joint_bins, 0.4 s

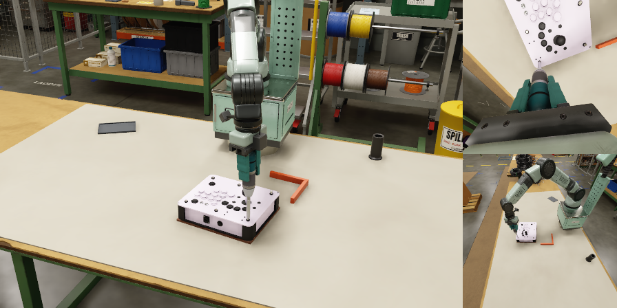R joints -13 50 8 76 -5 52 -49, 561 163 204, 1 5 -100, -95 33 0, 33. Camera 1645 509 829, -84 -31 -45, -34 94 0

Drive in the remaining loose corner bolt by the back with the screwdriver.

128 128 128 128 128 128 128 0
